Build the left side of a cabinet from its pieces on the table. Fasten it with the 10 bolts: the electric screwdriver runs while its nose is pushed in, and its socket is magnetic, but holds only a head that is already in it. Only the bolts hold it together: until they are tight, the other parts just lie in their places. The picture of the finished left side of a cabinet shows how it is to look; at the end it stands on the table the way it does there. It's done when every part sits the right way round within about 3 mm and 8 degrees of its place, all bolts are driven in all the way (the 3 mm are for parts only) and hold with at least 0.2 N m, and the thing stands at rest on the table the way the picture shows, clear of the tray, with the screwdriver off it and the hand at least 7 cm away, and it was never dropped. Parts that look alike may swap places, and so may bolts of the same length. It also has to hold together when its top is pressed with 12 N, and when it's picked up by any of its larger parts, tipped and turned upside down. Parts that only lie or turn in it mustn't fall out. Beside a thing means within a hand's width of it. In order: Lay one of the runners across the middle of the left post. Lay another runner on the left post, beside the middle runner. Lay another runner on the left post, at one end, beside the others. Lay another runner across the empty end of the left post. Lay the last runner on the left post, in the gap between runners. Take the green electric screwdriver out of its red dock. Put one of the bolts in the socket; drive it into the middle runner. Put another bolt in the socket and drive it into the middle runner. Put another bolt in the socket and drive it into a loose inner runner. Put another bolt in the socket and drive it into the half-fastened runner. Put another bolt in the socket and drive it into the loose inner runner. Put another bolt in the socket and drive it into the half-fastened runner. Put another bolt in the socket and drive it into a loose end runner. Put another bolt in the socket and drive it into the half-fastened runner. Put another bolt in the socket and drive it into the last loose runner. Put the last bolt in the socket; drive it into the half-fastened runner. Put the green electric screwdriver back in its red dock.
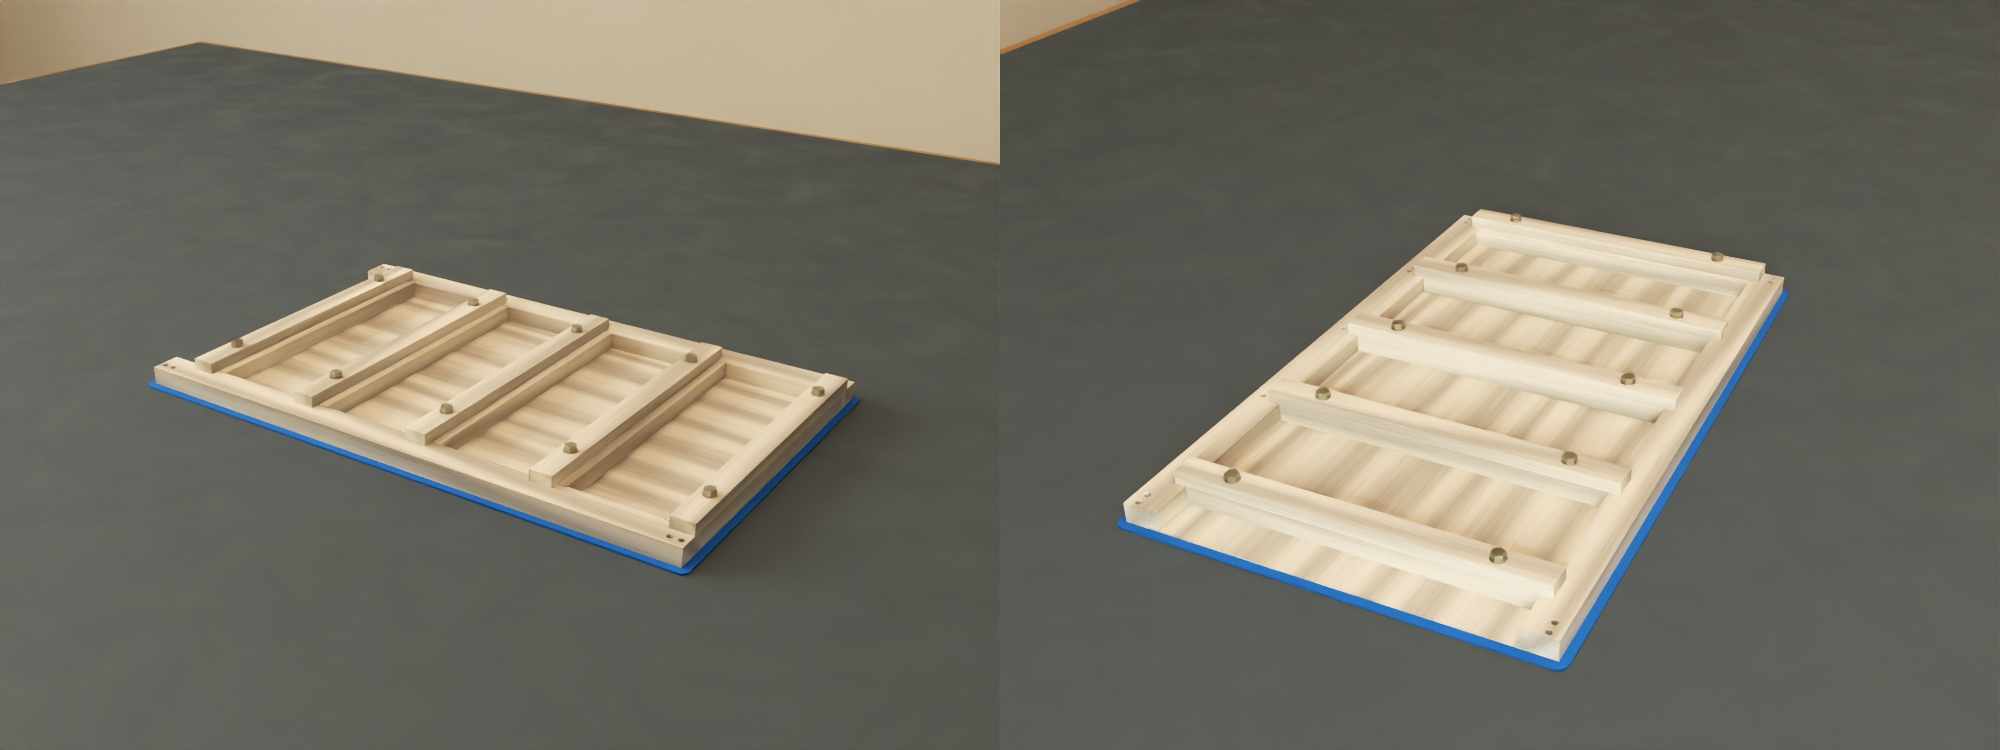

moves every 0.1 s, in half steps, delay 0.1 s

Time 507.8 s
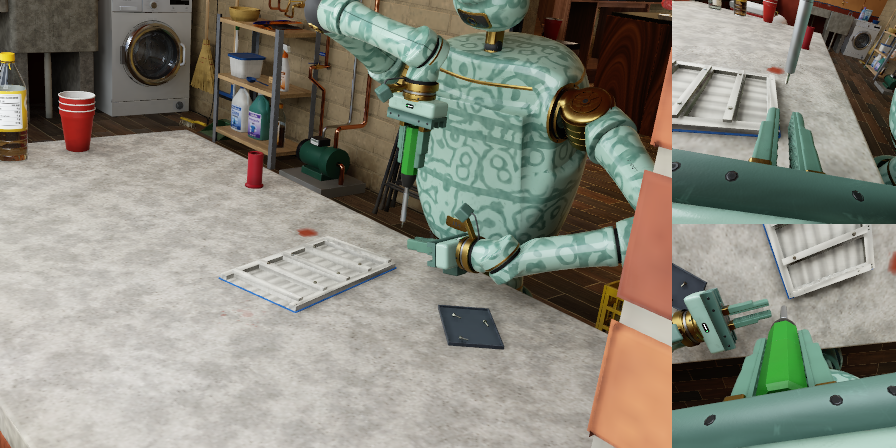C520 R545607646500600501431499573031e498543701 L550646640438527574577502564012e652607587

R429516560 L450512547459532480495
R431514560 L450512549461536478500
R431514560 L452512549465538478495
R431518560 L458516544473536481500
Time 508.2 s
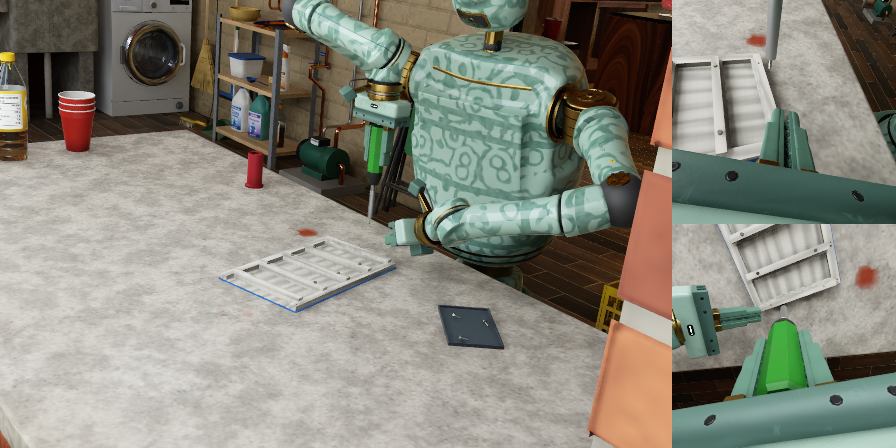C520 R529611659500600501431499573031e486545717 L539649650465556575592503540000e622595582

R435522557 L466522538479530485500
R448530547 L479522523487520491500
R464538532502498500500 L492522508
R483536517 L500514502
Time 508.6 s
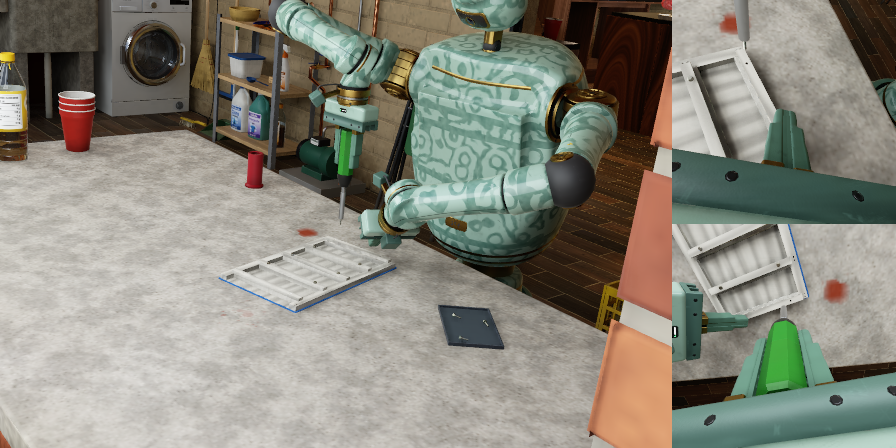C520 R517619669500600502431499572031e480550730 L534655655482565573597499525000e607593587

R496528506500500500500
R502514502 L502498500498500500500
hold
L500498500500500500500
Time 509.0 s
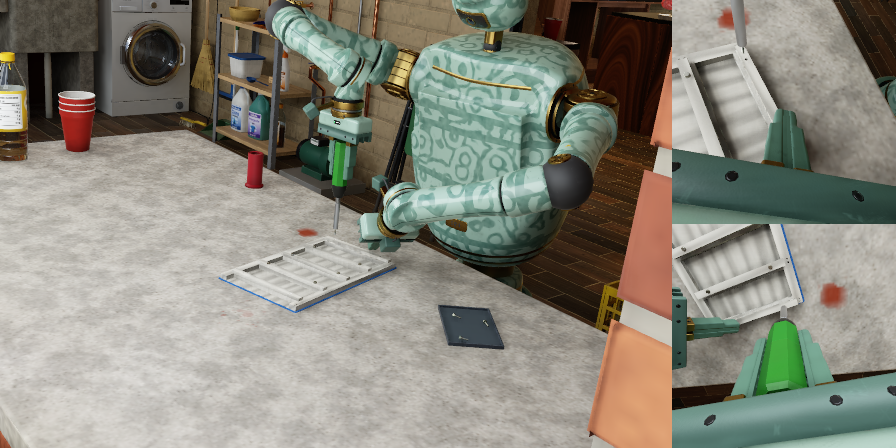C520 R516623669500600502431499572031e479553730 L534655655482566573597499525000e606593587

hold
hold
L502500502
hold
hold
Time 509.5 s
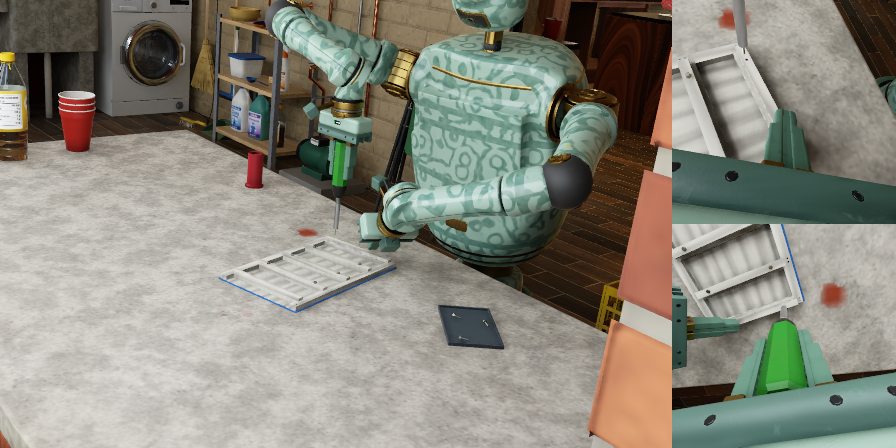C520 R516623669500600502431499572031e479553730 L534655655482566573597499525000e606593587

hold
hold
hold
hold
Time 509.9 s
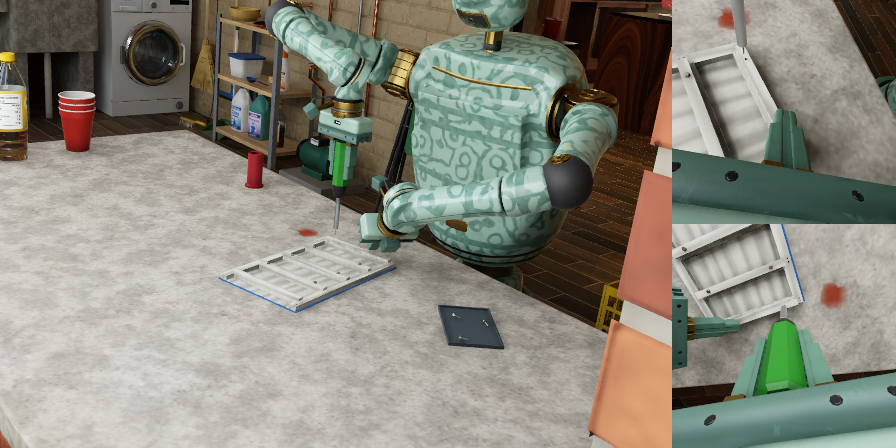C520 R516623669500600502431499572031e479553730 L534655655482566573597499525000e606593587

hold
hold
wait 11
R502500502 L502502500
R502506504 L502508500
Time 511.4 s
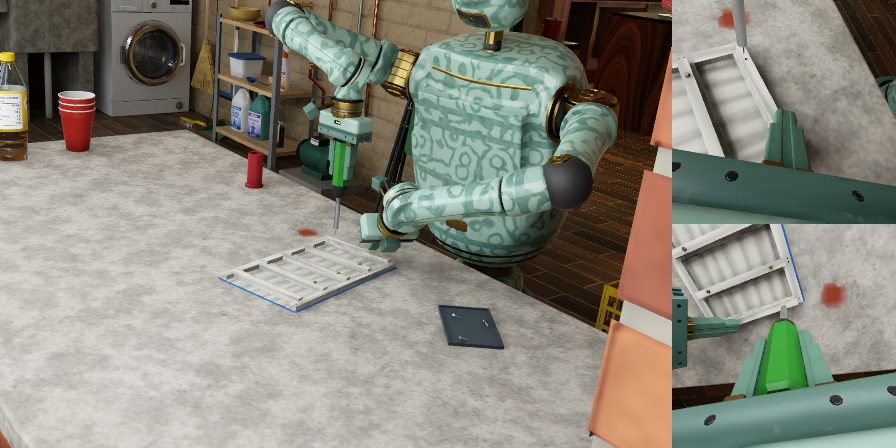C520 R516623669500600502431499572031e479553730 L534655655482566573597499525000e606593587

R502508504 L502512500
R502508504 L500510500
R502504504 L500506500
R502500502
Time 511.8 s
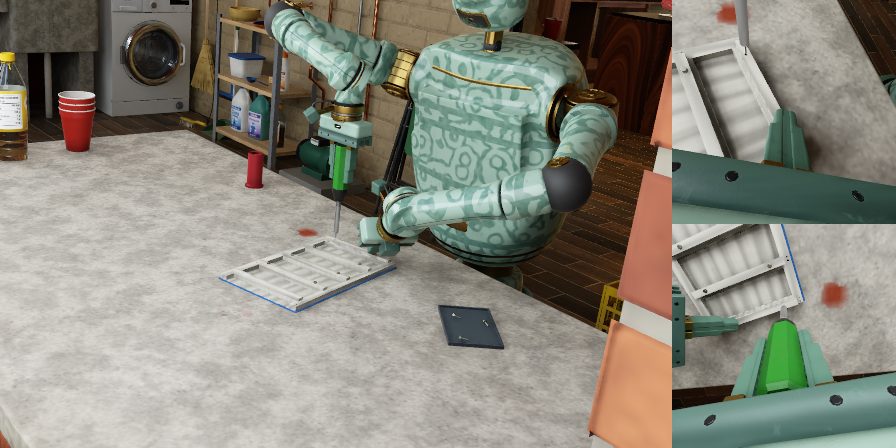C520 R517625670500600502431499572031e479554730 L534657655482565573597499525000e606595587

hold
R500498500
hold
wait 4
R502500500
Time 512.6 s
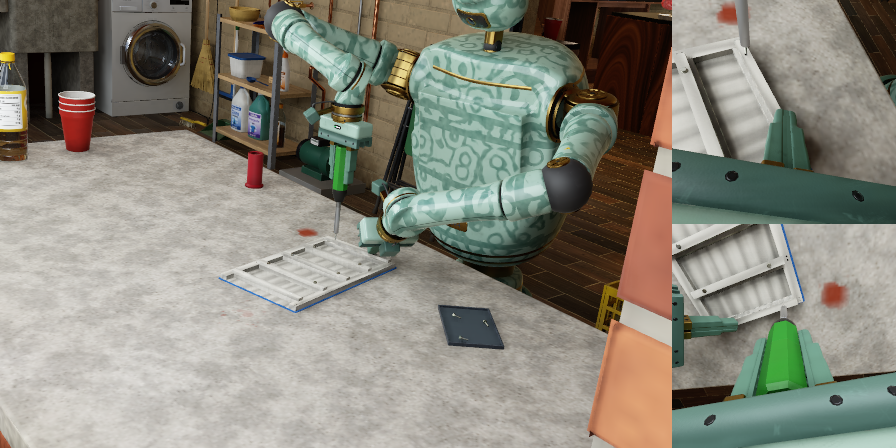C520 R516625670500600502431499572031e479554730 L534657655482565573597499525000e606595587

R502504500
R502506500
R500506502
R500508502
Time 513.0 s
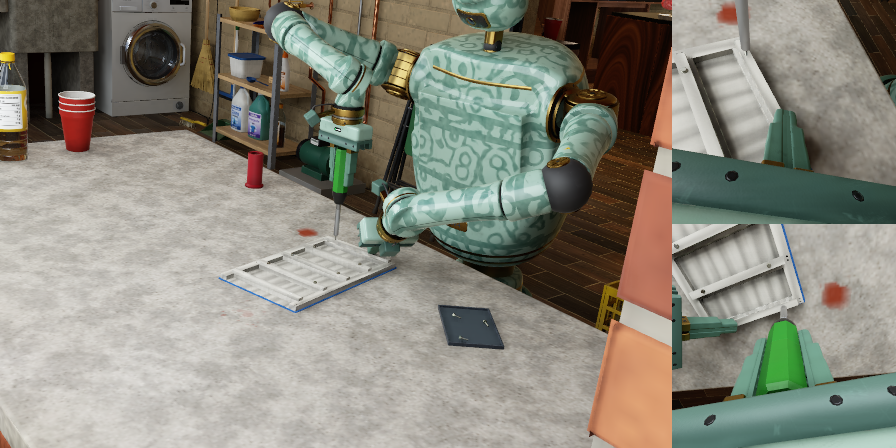C520 R517627670500600502431499572031e478555729 L534657655482565573597499525000e606595587

R502508500
R502506500
R500508500
hold
